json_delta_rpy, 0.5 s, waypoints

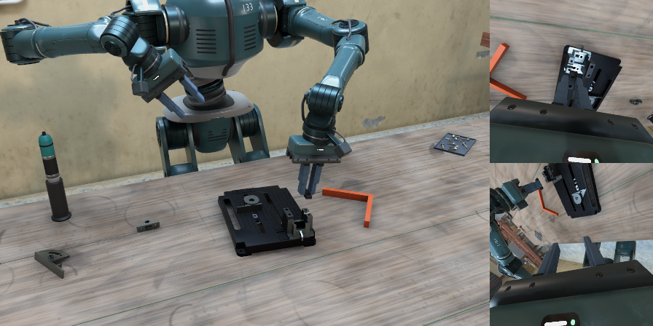R 405 -197 296, -1 64 -77, -30 -74 -61, 46. L 573 17 125, -2 -13 -99, -12 -98 13, 13. Base. Camera 1364 -460 655, -82 34 -45, 38 92 0

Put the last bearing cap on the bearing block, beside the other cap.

{"right": {"position": {"x": 9.1, "y": -55.4, "z": -12.5}, "rotation": {"roll": -24.2, "pitch": -9.1, "yaw": 30.7}}, "left": {"position": {"x": 13.4, "y": -2.2, "z": -23.0}, "rotation": {"roll": 7.4, "pitch": -0.5, "yaw": -1.1}, "grip": 0.00}}
